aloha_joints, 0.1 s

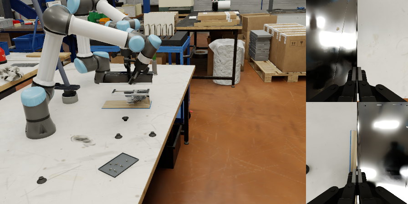R joints 21 22 88 79 75 6, 453 -59 178, -55 7 -83, -15 97 17, 1. L joints 34 4 107 104 97 42, 393 75 204, -2 16 -99, -14 98 16, 1. Camera 982 -1584 703, -24 89 -38, 97 24 -4
[0.586, 0.064, 1.860, 1.815, 1.698, 0.738, 0.01, 0.366, 0.379, 1.528, 1.377, 1.309, 0.098, 0.01]

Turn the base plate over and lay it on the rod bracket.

[0.573, 0.027, 1.963, 1.954, 1.630, 0.720, 0.00, 0.392, 0.369, 1.549, 1.388, 1.381, 0.171, 0.00]
